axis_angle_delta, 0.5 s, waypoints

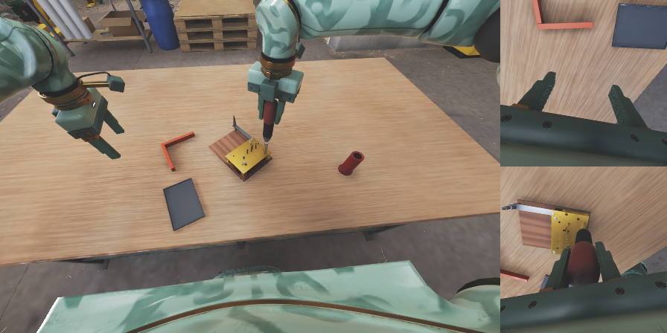R 522 -91 207, 0 1 -100, -50 -87 0, 35. L 491 317 183, 0 0 -100, -98 -20 0, 80. Base. Camera 172 -6 513, 54 -5 -84, -9 -100 0

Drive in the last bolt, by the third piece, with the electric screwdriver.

right position: -0.1 0.1 -0.7; rotation: -0.15 0.94 0.32 0.2; gripper: 2.5
left position: 0.0 0.0 0.0
base: 0.0 0.0 0.0
